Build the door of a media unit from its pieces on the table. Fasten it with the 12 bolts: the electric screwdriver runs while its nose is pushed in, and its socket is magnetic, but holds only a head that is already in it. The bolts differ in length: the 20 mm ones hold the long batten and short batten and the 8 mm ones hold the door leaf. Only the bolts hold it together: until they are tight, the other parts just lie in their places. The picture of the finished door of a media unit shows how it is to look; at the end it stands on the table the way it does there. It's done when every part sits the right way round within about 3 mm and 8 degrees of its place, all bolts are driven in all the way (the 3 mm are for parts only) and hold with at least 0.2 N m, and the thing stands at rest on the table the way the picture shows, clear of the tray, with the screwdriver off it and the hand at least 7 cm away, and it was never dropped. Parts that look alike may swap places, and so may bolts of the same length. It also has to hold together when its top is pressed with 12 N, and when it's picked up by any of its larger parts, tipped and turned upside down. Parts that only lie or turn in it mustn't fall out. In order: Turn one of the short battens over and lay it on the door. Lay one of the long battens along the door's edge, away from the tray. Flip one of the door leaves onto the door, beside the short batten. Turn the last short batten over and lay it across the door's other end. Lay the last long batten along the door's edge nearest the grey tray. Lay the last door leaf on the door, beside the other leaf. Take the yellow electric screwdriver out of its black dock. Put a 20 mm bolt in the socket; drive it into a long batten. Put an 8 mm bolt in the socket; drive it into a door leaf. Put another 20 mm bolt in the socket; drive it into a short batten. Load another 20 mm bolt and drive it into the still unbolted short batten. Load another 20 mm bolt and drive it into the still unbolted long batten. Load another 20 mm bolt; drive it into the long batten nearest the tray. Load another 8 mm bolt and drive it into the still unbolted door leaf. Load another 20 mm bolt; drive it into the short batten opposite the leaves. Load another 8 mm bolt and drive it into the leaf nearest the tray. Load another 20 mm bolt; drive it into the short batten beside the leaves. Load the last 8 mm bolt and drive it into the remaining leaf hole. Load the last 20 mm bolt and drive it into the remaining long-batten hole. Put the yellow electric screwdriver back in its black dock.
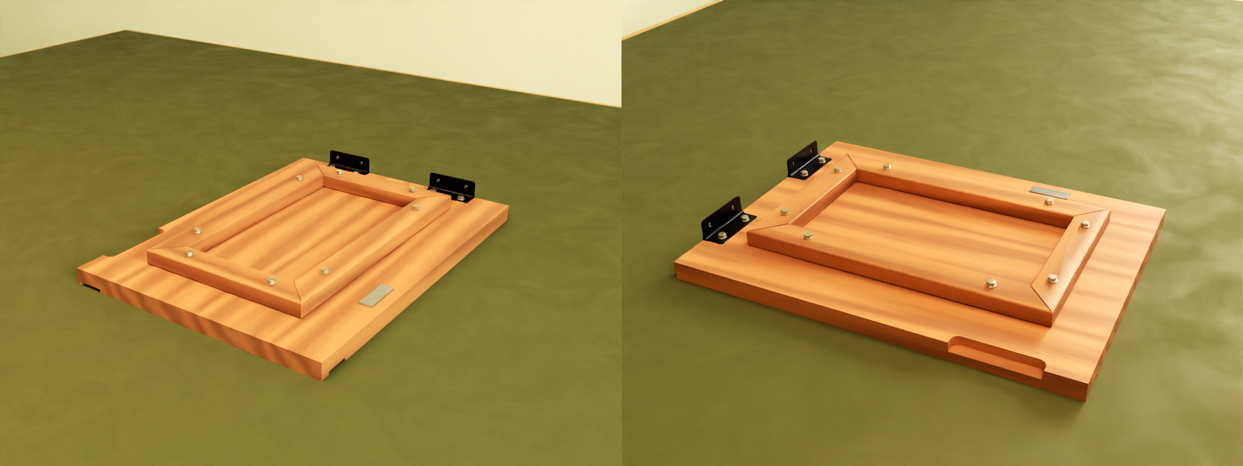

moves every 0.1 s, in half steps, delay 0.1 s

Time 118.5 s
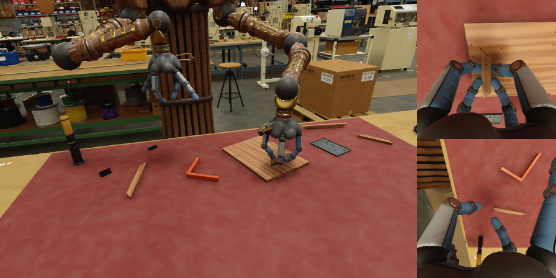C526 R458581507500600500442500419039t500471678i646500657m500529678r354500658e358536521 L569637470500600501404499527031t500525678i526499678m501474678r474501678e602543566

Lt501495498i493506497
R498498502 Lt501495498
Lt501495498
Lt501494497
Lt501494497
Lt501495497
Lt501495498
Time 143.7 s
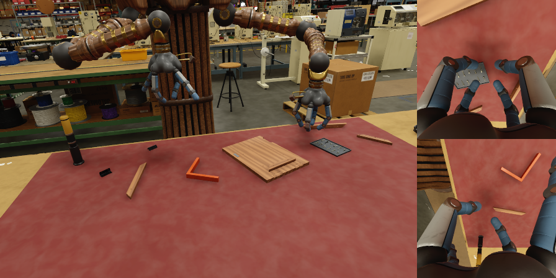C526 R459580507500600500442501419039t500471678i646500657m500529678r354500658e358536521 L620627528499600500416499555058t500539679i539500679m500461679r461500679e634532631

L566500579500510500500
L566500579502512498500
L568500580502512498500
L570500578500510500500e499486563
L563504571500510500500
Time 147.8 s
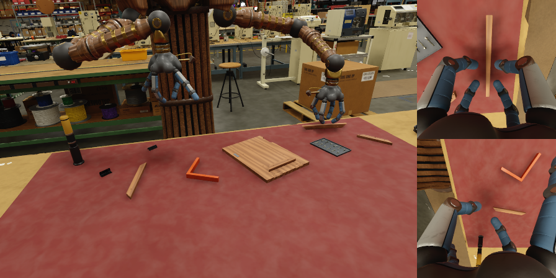C526 R459580507500600500442500419039t500471678i646500657m500529678r354500658e358536521 L651638562500600500427500568058t500539679i539500679m500461679r461500679e633533658

L502528498
L501514494
L499504488
L496498486
L498496486e504498479
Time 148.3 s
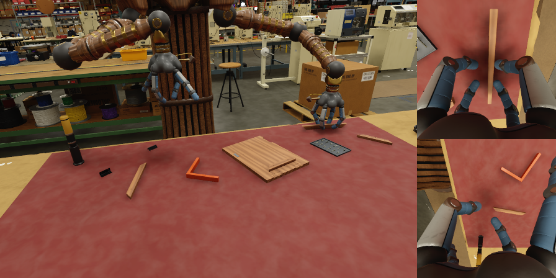C526 R459580507500600500442500419039t500471678i646500657m500529678r354500658e358536521 L652644560500600500427500568058t500539679i539500679m500461679r461500679e632536656

L500496486
L499494488
L497494490
L497496492
L498496496
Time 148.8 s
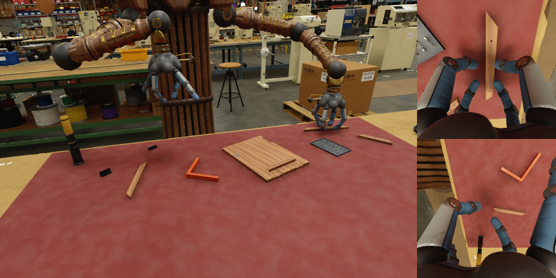C526 R459581507500600500442500419039t500471678i646500657m500529678r354500658e358536521 L652643556500600500427500568058t500539679i539500679m500461679r461500679e633536652

hold
hold
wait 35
L498498502
L498500504
L497504506
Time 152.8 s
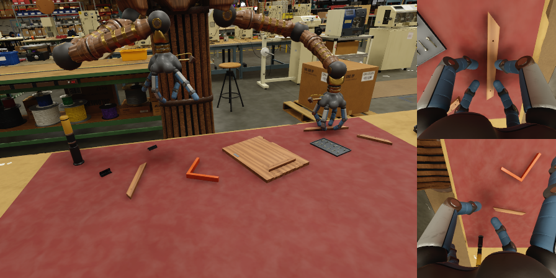C526 R459580507500600500442500419039t500471678i646500657m500529678r354500658e358536521 L652643556500600500427500568058t500539679i539500679m500461679r461500679e633536652

L497506506
L497508508
L497508510
L495508511
L497508508
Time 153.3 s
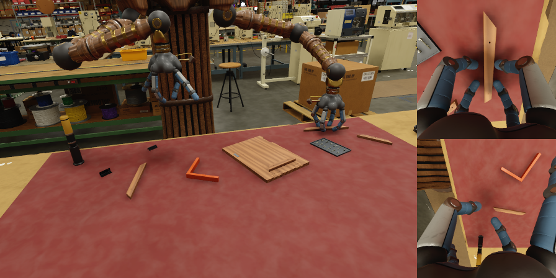C526 R459580507500600500442501419039t500471678i646500657m500529678r354500658e358536521 L651646558500600500427500568058t500539679i539500679m500461679r461500679e633537653

L497506506
L499504506
L499504506i500501500
hold
Lt500501500
hold
Lm499501500
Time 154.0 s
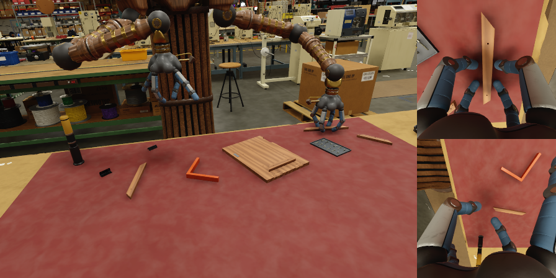C526 R458581507500600500442501419039t500471678i646500657m500529678r354500658e358536521 L651646558500600500427500568058t500538679i539499679m500461679r462500679e632538654

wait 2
L498500504i500502500
L497498504t500497500i496501500m499504500r503500500
Lt500491500i491500500m500509500r509500500
L498498504t500488500i489500500m500512500r511500500
L498496502t500488500i488500500m500512500r512500500
L498494502t500488500i488500500m500512500r512500500
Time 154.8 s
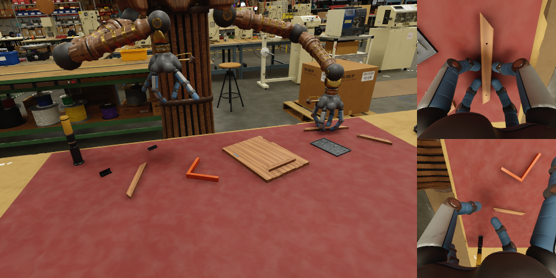C526 R459580507500600500442500419039t500471678i646500657m500529678r354500658e358536521 L651646559500600500427500568040t500529679i531500679m500469679r470500679e632538654

L498494500t500499499i496500499m500502499r503500499
L500494502t500498497i495501496m499505496r504499497
Lt500495495i490502493m498510493r507498494
Li491503494m498509495
L498496500i492503496
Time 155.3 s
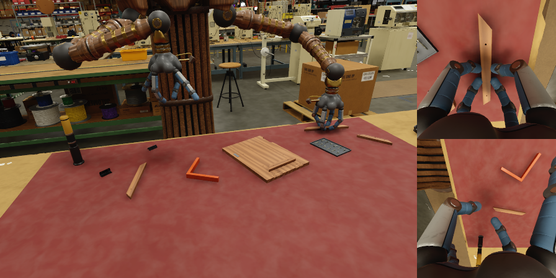C526 R459580507500600500442500419039t500471678i646500657m500529678r354500658e358536521 L651646559500600500427500568032t500526678i526498678m501474677r475501678e632537655

Li493504497m497507497e501494492
Li493505497
Lr506497497
hold
Lr506496497
